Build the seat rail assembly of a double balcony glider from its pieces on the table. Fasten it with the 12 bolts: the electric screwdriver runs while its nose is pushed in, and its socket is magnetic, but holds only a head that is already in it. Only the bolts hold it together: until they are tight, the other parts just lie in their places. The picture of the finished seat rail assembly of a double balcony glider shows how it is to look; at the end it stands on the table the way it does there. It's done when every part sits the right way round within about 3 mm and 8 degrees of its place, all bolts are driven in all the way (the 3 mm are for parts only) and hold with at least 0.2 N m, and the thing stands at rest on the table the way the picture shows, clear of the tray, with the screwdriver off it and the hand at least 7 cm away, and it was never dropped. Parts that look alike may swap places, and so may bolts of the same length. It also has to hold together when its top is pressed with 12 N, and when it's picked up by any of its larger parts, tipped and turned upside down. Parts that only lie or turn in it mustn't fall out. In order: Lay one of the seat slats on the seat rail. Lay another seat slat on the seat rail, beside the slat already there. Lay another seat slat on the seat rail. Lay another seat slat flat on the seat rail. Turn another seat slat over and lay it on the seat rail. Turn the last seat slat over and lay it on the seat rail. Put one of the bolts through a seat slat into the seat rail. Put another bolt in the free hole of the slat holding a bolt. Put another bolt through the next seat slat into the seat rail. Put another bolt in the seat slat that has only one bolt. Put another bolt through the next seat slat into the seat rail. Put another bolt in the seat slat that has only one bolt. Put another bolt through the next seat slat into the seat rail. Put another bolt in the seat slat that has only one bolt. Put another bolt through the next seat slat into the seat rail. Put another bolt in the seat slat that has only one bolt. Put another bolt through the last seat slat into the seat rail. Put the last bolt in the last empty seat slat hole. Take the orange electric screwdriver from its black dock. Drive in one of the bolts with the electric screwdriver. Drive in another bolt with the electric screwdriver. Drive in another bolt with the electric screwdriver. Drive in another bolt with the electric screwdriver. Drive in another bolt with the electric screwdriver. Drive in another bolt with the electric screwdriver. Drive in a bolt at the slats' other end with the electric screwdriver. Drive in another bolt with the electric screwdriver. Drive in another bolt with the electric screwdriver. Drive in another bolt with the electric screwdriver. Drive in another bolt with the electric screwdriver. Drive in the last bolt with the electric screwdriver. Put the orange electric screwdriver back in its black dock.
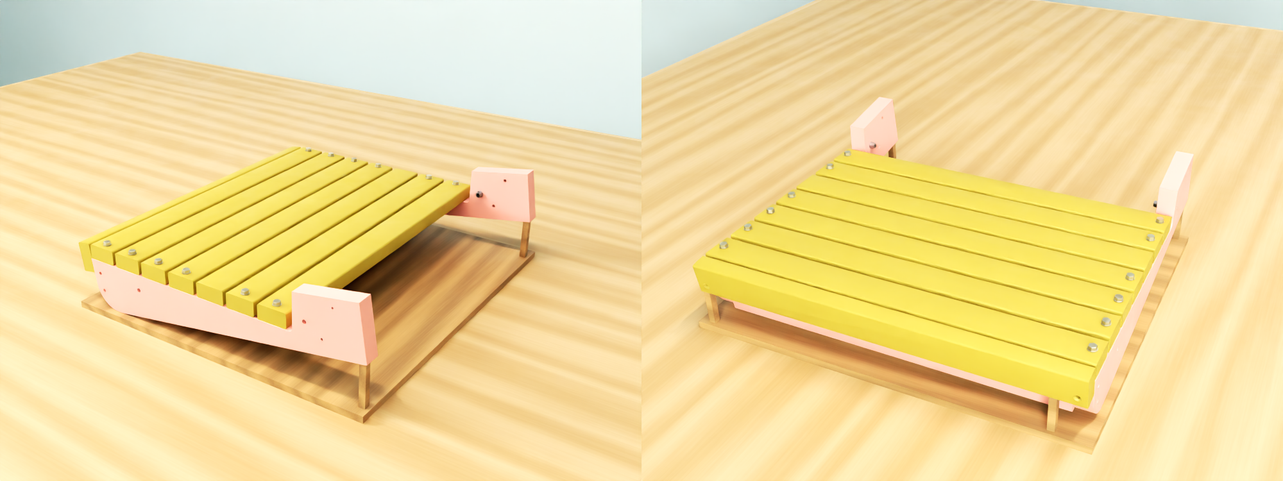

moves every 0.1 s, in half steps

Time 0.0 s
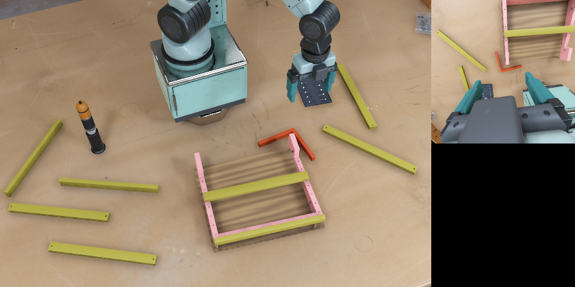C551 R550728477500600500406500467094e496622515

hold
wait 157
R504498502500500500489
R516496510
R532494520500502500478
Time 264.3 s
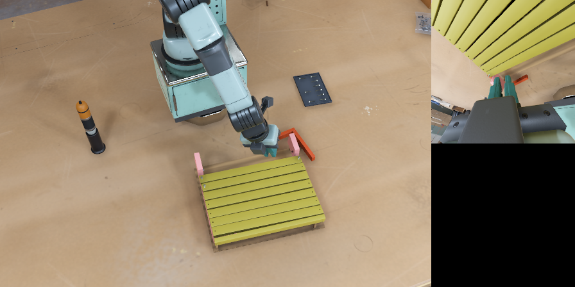C551 R528768460531593519406526523011e474642471

R581496558480446498500
R578496563480446498500
R575500565482446497500
R573502570482446497500
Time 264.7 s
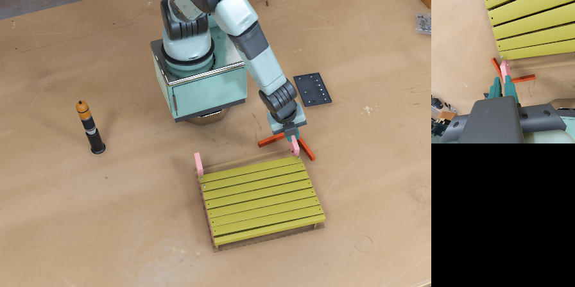C551 R544767474525595517406528481011e490641476

R567504575482448497500
R565504579481448495500
R559506584482446494500
R551508587482448494500
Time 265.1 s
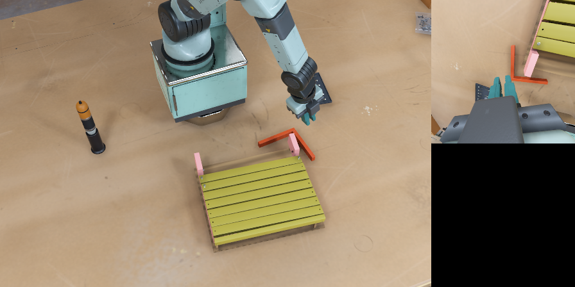C551 R557769491522597513422526443011e505640486

R547510591482446494500
R541512588483448496500
R537514592483450496500
R536516597484448493500
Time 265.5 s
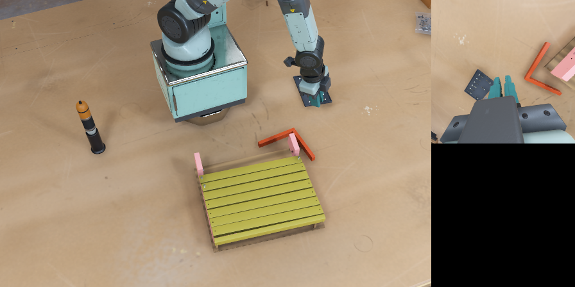C551 R566771511522597509451519415011e519640501

R530520597484448493500
R526526603484448493500
R517530600484450493500
R512532596485450491500
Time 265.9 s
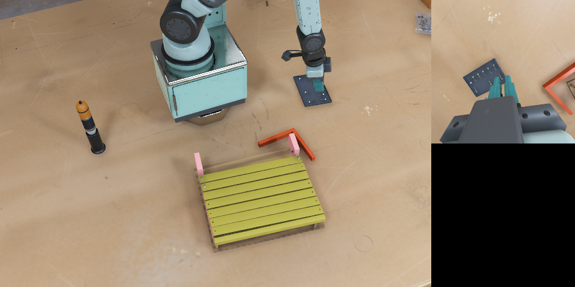C551 R571777532524597506488509401011e531642522

R506534586486456493500
R501540577488462495500
R498544561491472495500
R498542538495480497500
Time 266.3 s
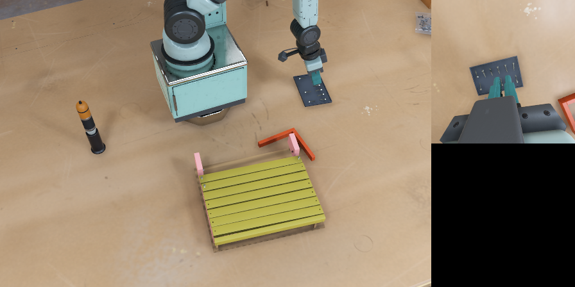C551 R571786547526596505513502401011e538648542

R498536525497488497500
R499524514499492498500
R499512506
hold
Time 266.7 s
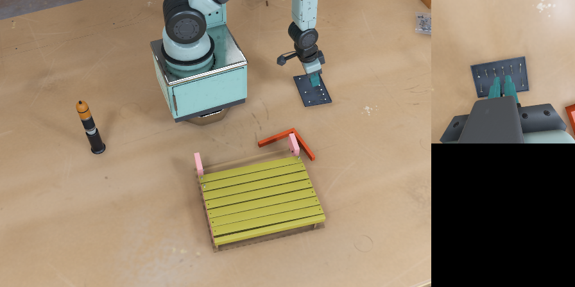C551 R571790550527596506519501402011e541653547

hold
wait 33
R494504499501500494500
R487510497501500486500
R482518497503500482500
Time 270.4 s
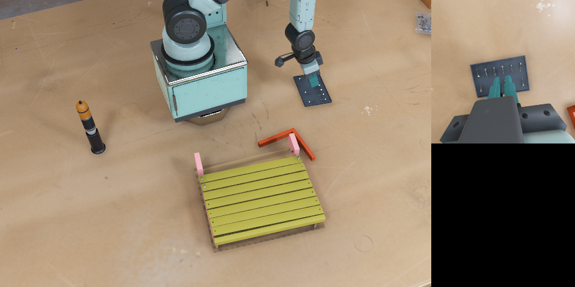C551 R569791549531595506518500402011e542654549

R478524495503500479500
R482524497503500482500
R490522498501502489500
R497516500
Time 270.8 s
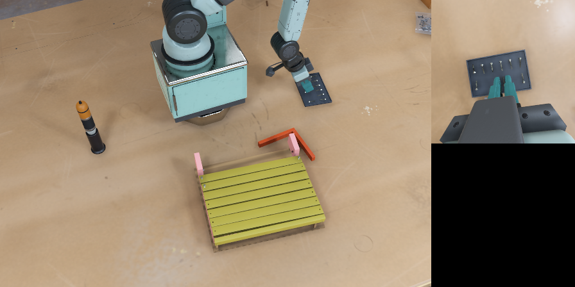C551 R566796548543590508518500402011e546662552

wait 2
R500500500
hold
Re502500483
hold
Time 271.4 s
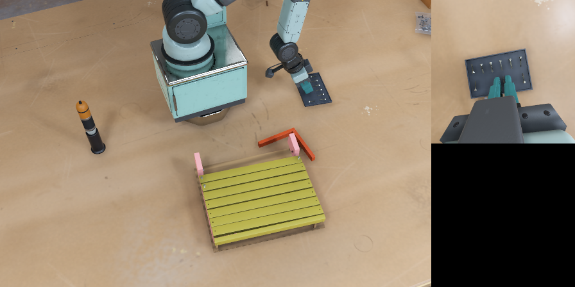C551 R566797549543590508518500402011e546663551

hold
R500502500
R500506500
R500510500
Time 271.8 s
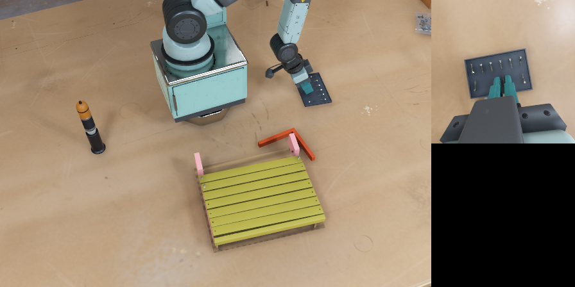C551 R566797548543590508518500402011e547664550

R500510500
R500506500
R500506500
R500506500
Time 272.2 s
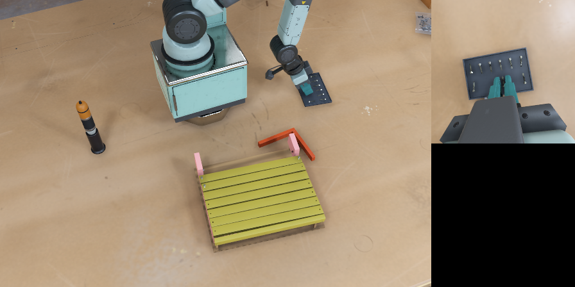C551 R566799548543590508518500402011e548665551

R500504500
R500500500
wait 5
R500500500500500500497
R500500500500500500506
hold
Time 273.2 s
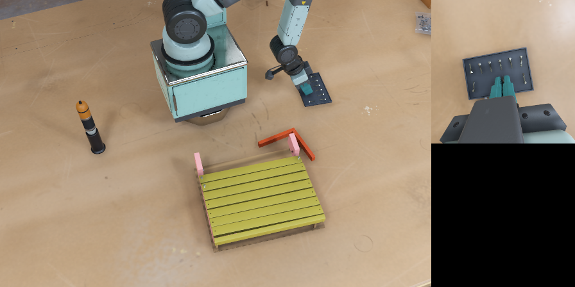C551 R566799548543590508518500402007e548665550

R500500500500500500497
hold
hold
hold
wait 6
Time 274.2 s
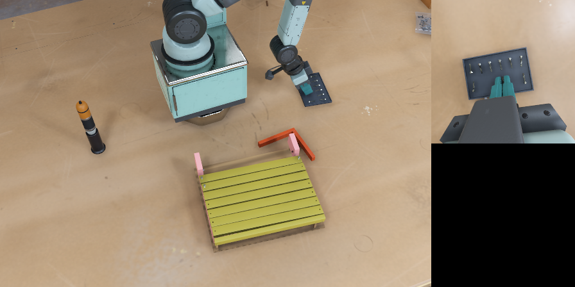C551 R566799548543590508518500402006e548665550

Re503500469
R500496500
R500486500500498500500
R503482503500488500500
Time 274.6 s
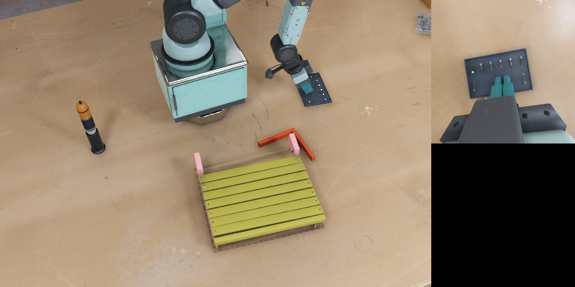C551 R566797549543590508519500402006e548664546

R505486506500470500500
R506492508502452499500
R505498509502436499500
R504500507500428500500
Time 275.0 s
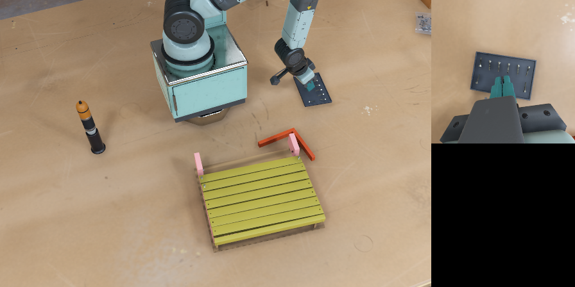C551 R567796550537590524554500416006e547662538

R501500507501426502500
R498500507501428502500
R495502504500438500500e495506434
R497502503500452500500
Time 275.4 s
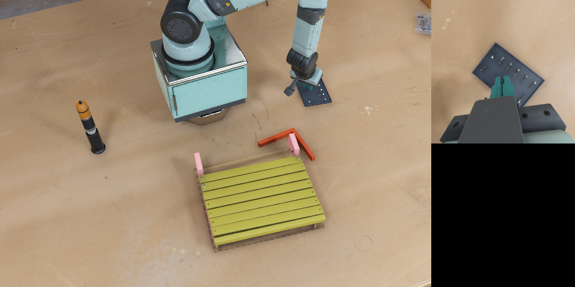C551 R567796552521590538587500452006e546662523

R500504500500470500500
R502506499502486499500
R498504501
R497502500500498500500
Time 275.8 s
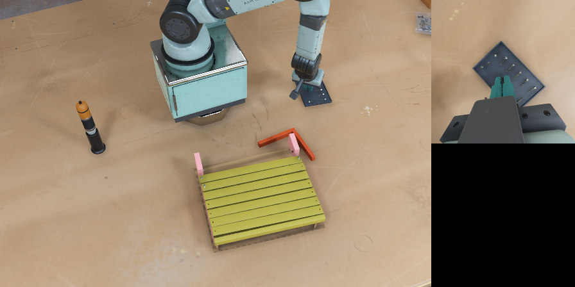C551 R567797552518590541592500460006e546664517

hold
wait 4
R500502500
R500506500
R500508500
